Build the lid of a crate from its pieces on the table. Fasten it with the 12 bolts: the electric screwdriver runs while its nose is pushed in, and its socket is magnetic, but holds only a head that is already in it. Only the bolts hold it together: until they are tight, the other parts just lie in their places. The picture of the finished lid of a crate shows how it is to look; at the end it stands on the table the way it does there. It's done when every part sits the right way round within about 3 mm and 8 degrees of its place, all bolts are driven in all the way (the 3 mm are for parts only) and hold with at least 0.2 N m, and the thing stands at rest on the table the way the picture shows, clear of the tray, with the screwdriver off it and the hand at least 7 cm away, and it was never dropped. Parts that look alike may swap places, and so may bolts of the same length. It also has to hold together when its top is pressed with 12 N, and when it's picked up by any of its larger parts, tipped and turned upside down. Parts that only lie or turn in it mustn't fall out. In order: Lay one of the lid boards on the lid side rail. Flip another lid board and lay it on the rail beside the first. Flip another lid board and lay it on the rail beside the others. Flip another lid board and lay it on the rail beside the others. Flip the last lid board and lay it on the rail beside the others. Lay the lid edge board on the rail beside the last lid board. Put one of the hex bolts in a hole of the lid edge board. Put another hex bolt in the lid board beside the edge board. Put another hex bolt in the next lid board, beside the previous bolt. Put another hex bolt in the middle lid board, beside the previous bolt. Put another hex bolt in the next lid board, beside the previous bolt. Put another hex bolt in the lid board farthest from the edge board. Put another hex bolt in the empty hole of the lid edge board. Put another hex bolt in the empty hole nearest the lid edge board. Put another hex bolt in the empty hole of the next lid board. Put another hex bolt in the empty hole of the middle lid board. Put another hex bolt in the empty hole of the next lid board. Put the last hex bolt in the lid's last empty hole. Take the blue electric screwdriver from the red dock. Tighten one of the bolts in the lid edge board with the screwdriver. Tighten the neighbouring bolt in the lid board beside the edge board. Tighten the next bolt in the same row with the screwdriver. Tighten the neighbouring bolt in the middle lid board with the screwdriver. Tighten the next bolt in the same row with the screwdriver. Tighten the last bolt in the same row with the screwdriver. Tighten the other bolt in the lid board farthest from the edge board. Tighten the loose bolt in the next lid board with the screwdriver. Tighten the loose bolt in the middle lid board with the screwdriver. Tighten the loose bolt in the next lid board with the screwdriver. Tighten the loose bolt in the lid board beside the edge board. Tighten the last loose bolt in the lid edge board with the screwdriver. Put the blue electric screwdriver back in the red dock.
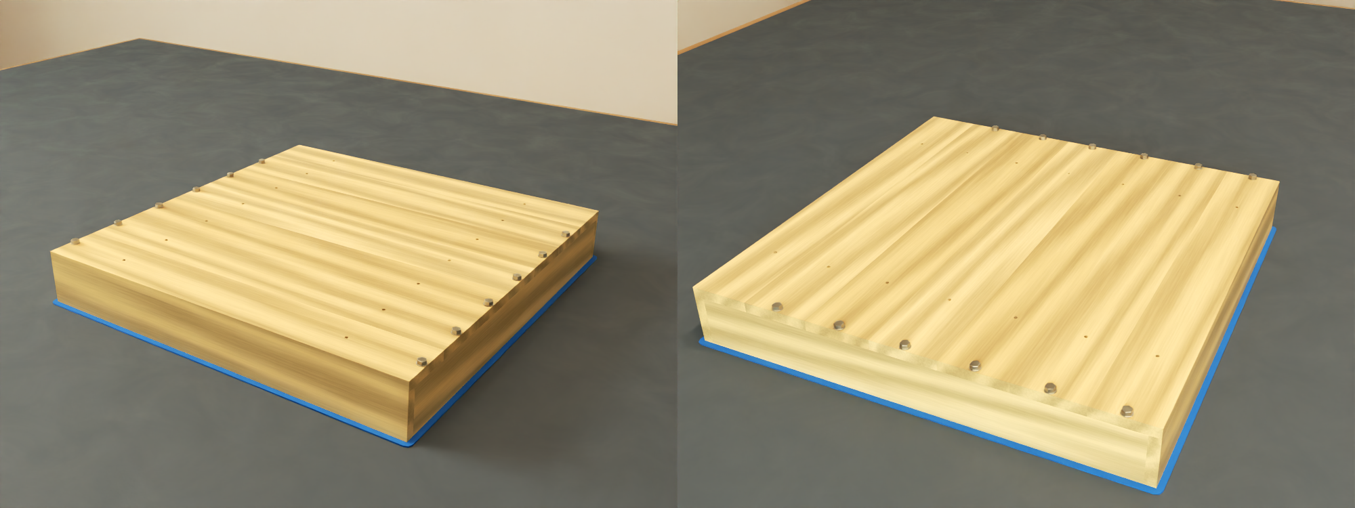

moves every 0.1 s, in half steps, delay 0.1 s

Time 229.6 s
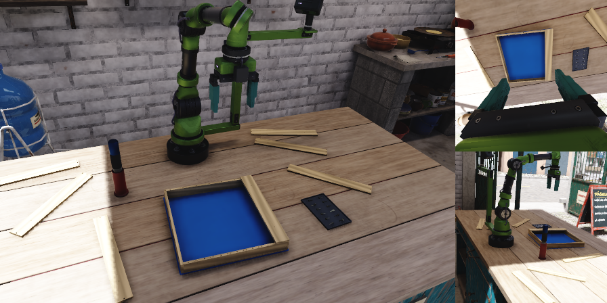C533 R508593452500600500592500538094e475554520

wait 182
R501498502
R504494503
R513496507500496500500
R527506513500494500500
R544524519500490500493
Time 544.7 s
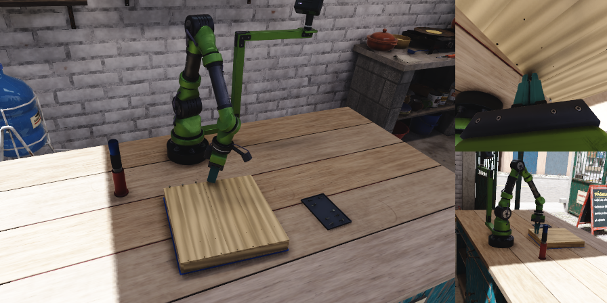C533 R495671473479598503486500401006e481556515

R500500504
R498502501
R500502496
R501502497
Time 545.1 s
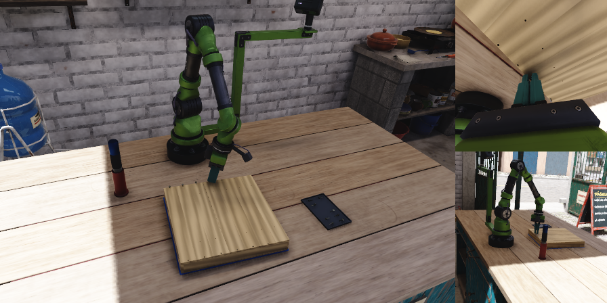C533 R495671474479598503486500401006e481556515

R503502501
R499502503
R496502500
R497504499
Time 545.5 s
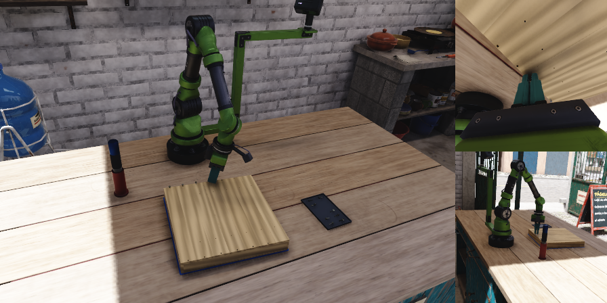C533 R495672474479598503486500401006e481556515

R500506500
hold
R500502500
hold
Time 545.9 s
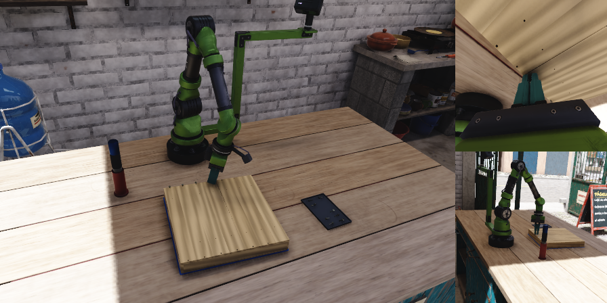C533 R495672473479598503486500401006e482556514

hold
hold
R500500500500500500515
R500500500500500500508
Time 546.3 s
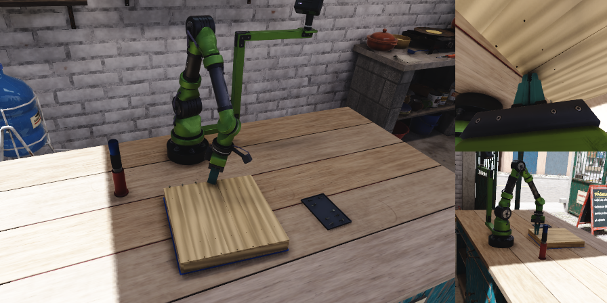C533 R495673473479598503486500401006e482556514

hold
hold
hold
hold
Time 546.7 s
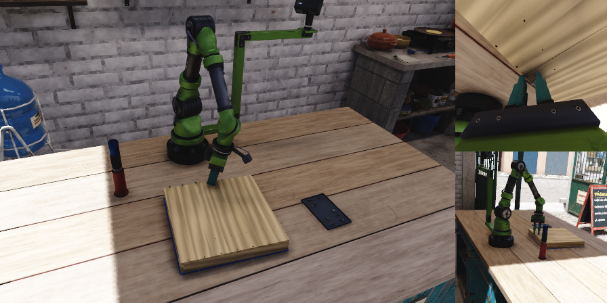C533 R495673473479598503486500401014e482556514

hold
hold
hold
hold
